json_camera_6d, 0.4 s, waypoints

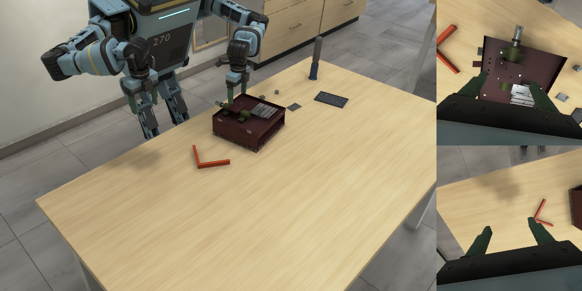R -261 -141 1342, 0 78 62, 72 -44 54, 77. L 80 -210 1592, 0 77 63, 57 -52 64, 91. Base. Camera 1768, 0 -78 -62
{"right": {"position": [-0.261, -0.141, 1.342], "rotation": [-0.699, -0.443, 0.562, 0.715, -0.437, 0.545], "gripper": 0.077}, "left": {"position": [0.080, -0.210, 1.592], "rotation": [-0.822, -0.360, 0.441, 0.570, -0.521, 0.636], "gripper": 0.091}, "base": [0.000, 0.000, 0.000]}

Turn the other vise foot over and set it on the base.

{"right": {"position": [-0.261, -0.141, 1.342], "rotation": [-0.699, -0.443, 0.562, 0.715, -0.438, 0.545], "gripper": 0.077}, "left": {"position": [0.080, -0.218, 1.585], "rotation": [-0.822, -0.362, 0.440, 0.570, -0.521, 0.636], "gripper": 0.091}, "base": [0.000, 0.000, 0.000]}
